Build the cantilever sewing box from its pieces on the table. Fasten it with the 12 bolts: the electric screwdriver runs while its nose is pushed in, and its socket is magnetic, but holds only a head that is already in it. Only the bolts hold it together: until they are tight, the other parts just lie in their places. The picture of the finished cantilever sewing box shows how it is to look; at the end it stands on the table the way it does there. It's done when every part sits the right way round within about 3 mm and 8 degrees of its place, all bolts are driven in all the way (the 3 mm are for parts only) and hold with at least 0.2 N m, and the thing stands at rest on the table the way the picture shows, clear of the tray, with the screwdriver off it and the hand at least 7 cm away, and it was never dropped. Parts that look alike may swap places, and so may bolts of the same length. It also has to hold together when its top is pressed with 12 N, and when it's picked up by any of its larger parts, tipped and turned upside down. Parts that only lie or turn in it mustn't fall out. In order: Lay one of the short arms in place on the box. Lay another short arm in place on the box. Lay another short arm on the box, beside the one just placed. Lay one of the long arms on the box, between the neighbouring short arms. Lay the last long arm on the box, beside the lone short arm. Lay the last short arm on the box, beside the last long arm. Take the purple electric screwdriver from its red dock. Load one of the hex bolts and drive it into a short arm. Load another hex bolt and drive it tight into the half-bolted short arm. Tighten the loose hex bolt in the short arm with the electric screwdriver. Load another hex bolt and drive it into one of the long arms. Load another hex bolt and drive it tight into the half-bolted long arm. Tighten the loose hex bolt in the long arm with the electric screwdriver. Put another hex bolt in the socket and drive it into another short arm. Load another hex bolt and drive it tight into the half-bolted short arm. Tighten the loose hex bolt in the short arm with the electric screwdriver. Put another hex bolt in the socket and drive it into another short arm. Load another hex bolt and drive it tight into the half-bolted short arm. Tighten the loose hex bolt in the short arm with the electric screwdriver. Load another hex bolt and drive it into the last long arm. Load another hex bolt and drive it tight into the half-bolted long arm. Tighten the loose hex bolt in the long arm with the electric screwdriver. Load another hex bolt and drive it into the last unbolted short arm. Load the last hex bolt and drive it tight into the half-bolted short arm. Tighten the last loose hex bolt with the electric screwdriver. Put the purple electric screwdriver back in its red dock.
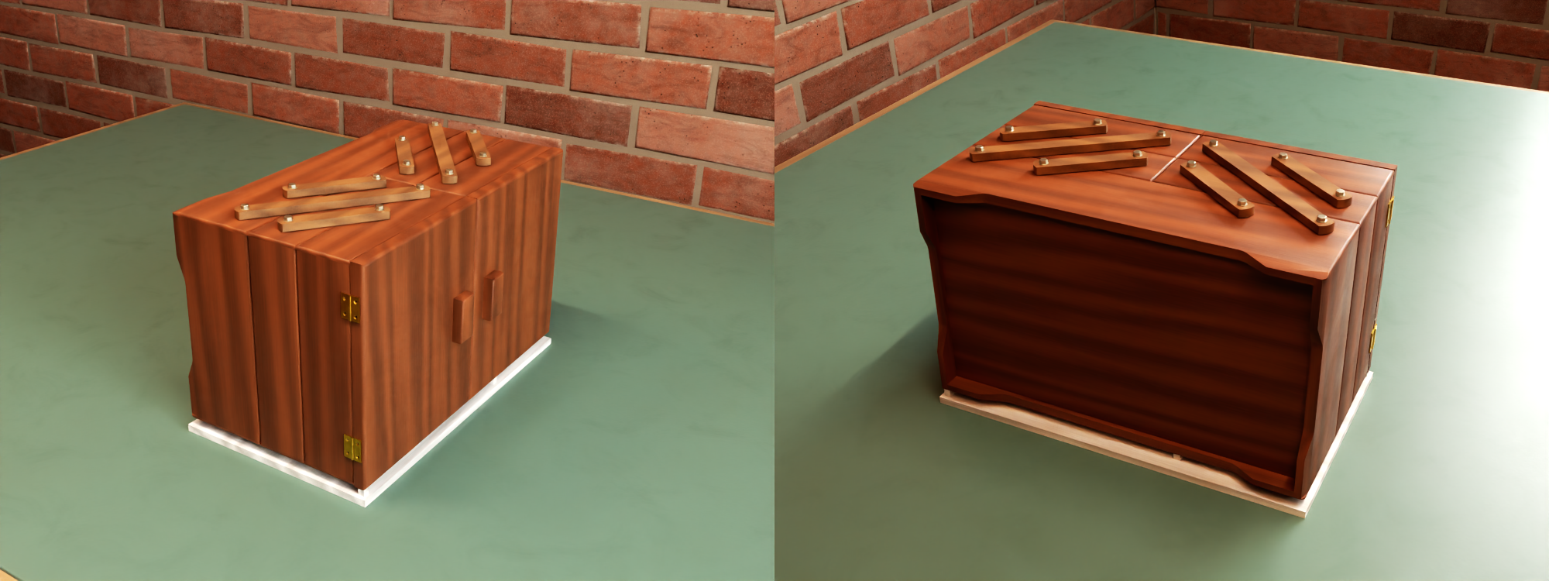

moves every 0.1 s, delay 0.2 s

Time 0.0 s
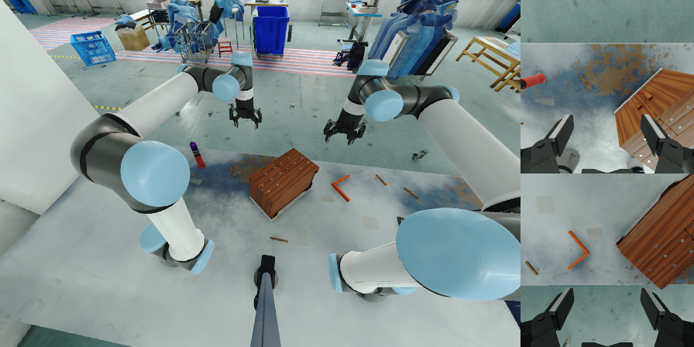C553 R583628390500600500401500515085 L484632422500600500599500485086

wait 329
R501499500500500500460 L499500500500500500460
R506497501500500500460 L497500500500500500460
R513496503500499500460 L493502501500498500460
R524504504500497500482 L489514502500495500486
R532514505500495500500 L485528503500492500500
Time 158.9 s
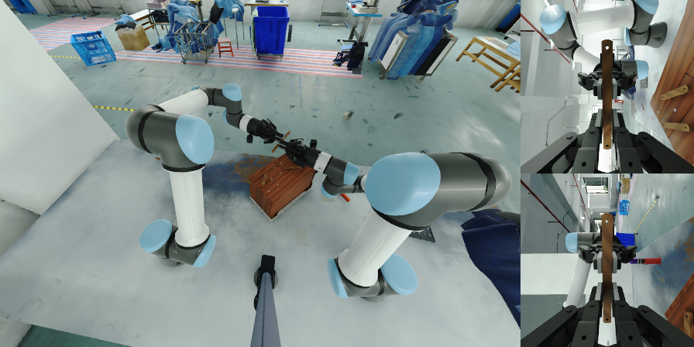C553 R523627387416500555500600499011 L523627397583500445499600500012

hold
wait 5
L495500504
R501499499 L487500509
R505497497 L480501513
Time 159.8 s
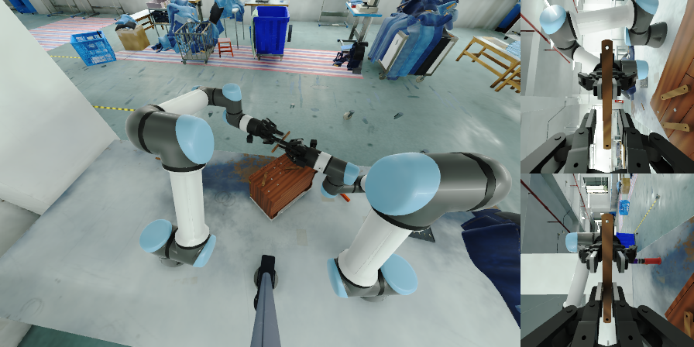C553 R523627387416500555499600499011 L523627397583500444499600500030

R510495495498500500500 L475501516
R510492496493502500500 L475501516
R507491499487505500500 L477500514
R505490501484507499500 L480500512501500499500
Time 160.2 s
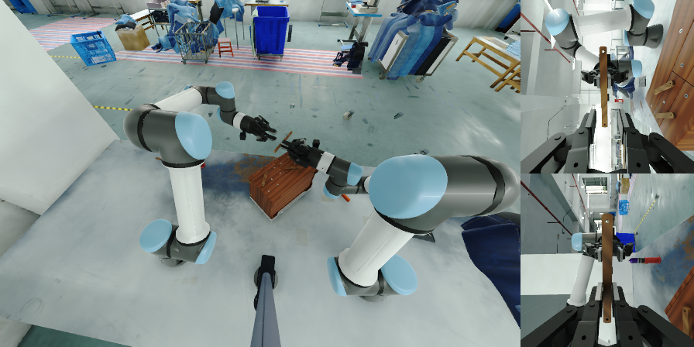C553 R526625386417501555499600497011 L514627403583500445499600500030

R504490502484507499500 L480500511503500499500
R506495503484507498500 L474502514508501498500
R509502503483507497500 L467504517513503497500
R509509503483507496500 L460507520515503496500
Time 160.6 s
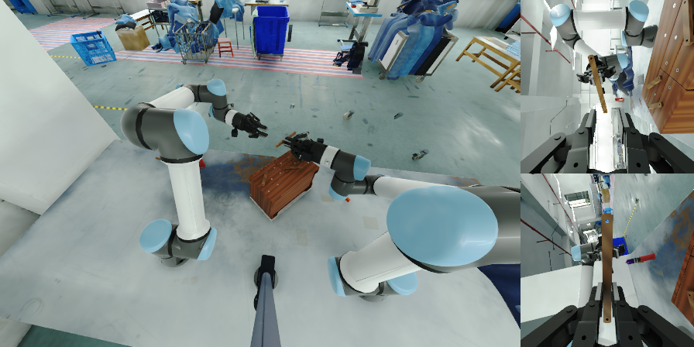C553 R528621386421514560498597475011 L504627408583501445501600503030

R507514503484508496500 L455508519516503496500
R505517502484508495500 L454509519515503497500
R504518501484507495500 L454510521515503498500
R505518501484506494500 L453510522516503499500
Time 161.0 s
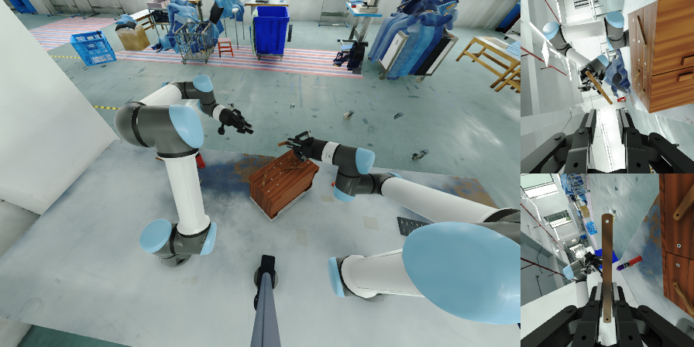C553 R531626388428532562498588453011 L486630417582509443507596525030

R506518502484506494500 L453508520516504499500
R505518502484506493500 L452506520517504499500
R504518502485506492500 L453506520516504500500
R504516501485506492500 L454506519516504501500
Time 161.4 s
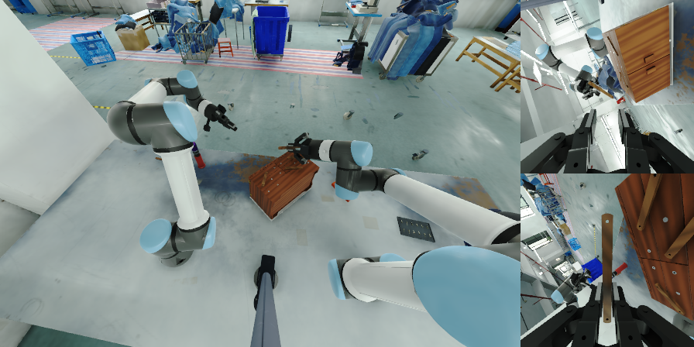C553 R533634388437551558500575433011 L465634426579521443511588547030

R504515500485506492500 L454508517516504501500
R505514500485505491500 L454510517516504501500
R505514501486504490500 L454513517516504502500
R504513501486504490500 L454515514515504503500
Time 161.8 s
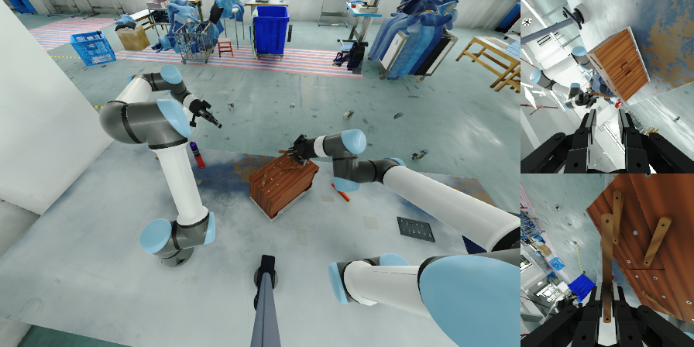C553 R535641389448570549501558418011 L445637434576535445514574566030

R504512500486505490500 L453517511516504504500
R503511500487504490500 L454519509516504505500
R503511501487503489500 L454520507516505505500
R503510501487503488500 L455522506515505506500
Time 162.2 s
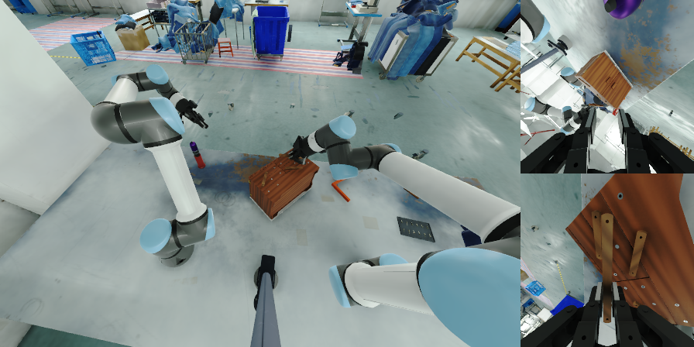C553 R537647389462586535503539408011 L424644440571550451515557581030

R503509500487502488500 L454525506515504507500
R503509499487502488500 L454526505515504507500
R503508499487502488500 L456527502514505508500
R502507500488501487500 L457527499514505509500
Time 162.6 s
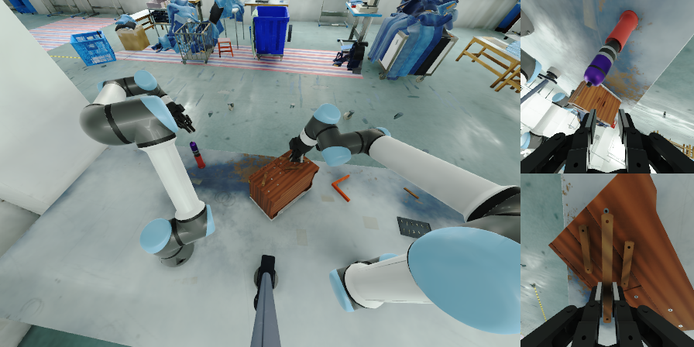C553 R538651389479596519504520402011 L404654443564565459517539590030

R502507500489500487500 L458527497514504510500
R502508500491500491500 L457528497514504511500
R502509500495500495500 L457529498513504512500
R501507500 L457529498512504512500
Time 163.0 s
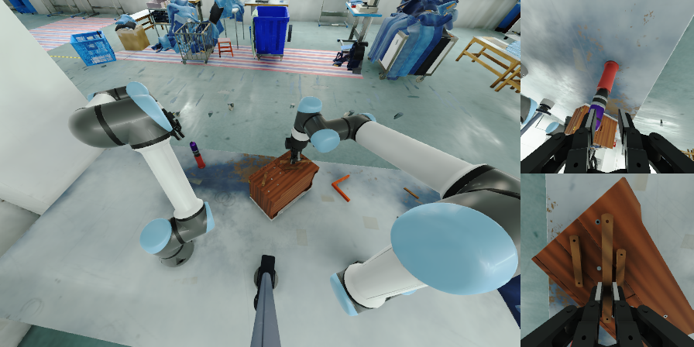C553 R539654389497600502505502400011 L385666442553579470519523595030

L459528497511504513500
L457528497511504514500
L455529498511504514500
L458528499510504514500
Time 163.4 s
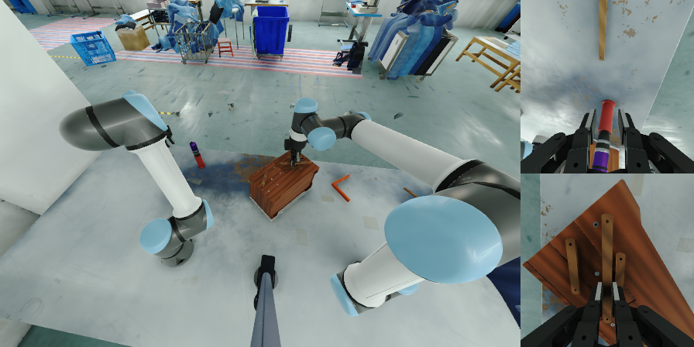C553 R540657389500600499505499400011 L366678441537591482523510597030

R500500501 L463526500509503515500
L469522500508502516500
R500500500 L473520500507502516500
L480518500506502514500
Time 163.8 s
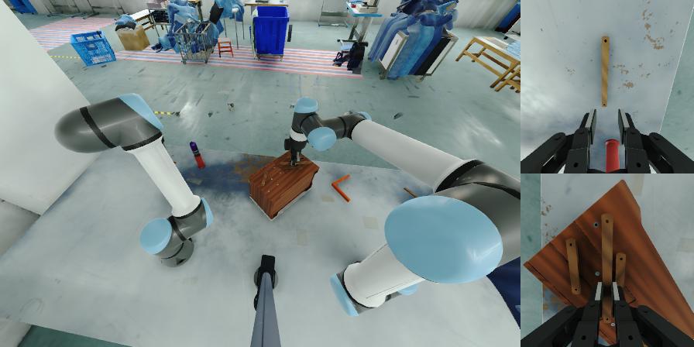C553 R540657389500600499505499400011 L349690441518598493526502596030

L487516500504501510500
L494510500
L499504500
hold
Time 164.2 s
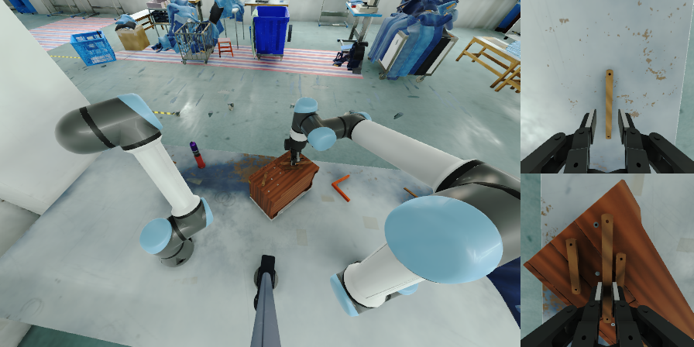C553 R540657389500600499505499400011 L340697441501600500528500596030

L500500500500500501500
hold
hold
hold
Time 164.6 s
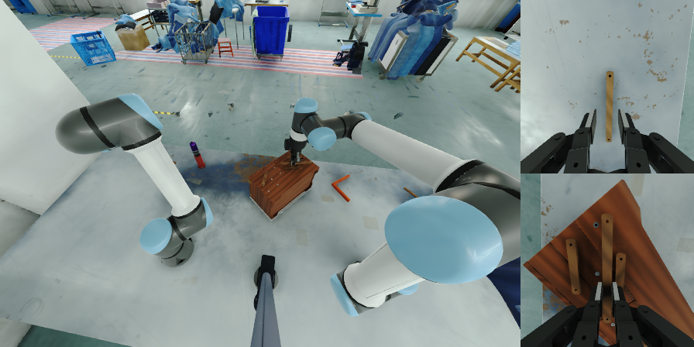C553 R540657389500600499505499400011 L340698441500600500528500596030

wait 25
R499501503
R499504508
R499507509500500501500
R499509508
R499507505
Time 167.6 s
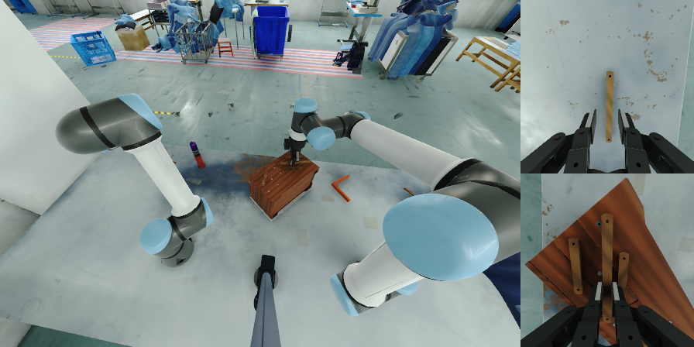C553 R539657390500600499505499400011 L340697441500600500528500596030

R500505501
hold
R500501499500501500500
hold
